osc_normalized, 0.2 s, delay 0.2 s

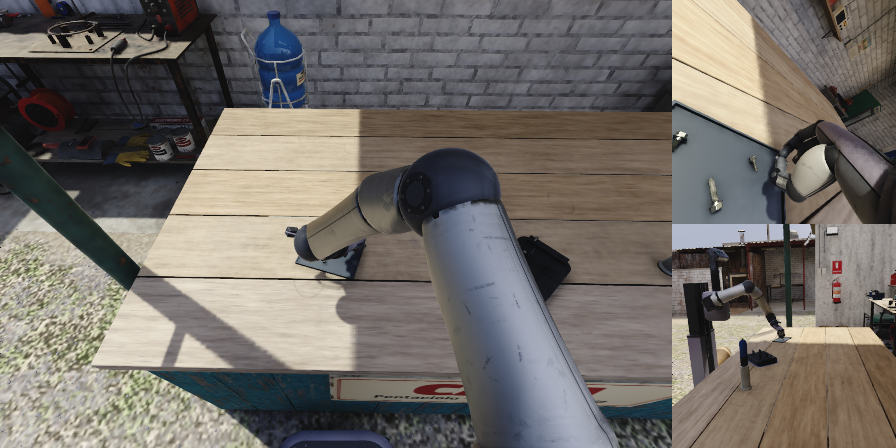R 537 -37 22, 11 -11 -99, 70 -70 16, 0, tips 14 33 90, 16 46 90, 5 37 56, -9 34 50. Base. Head 0 50. Camera 128 -1 605, 64 0 -77, 0 -100 0

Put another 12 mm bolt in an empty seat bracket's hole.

[-0.017, -0.091, 0.008, -0.027, 0.043, -0.014, 1.00, 0.000, 0.000, 0.000, 0.000, 0.004, 0.008, 0.000, 0.000, 0.000, 0.000, 0.000, 0.000, 0.000, 0.000, 0.000, 0.000, 0.000]
